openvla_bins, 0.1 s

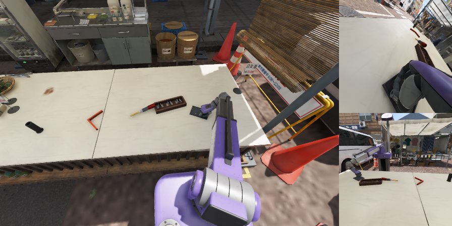R 282 31 1082, 3 59 81, -100 6 -1, 0, tips 18 43 103, 20 54 102, 7 32 70, -8 29 65, -17 31 57. Base. Head -5 54. Camera 1653, 0 -59 -81

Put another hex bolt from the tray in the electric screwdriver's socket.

129 124 126 128 128 128 0 128 128 128 128 128 128 128 128 129 128 128 128 128 128 128 128 128 128 128 128
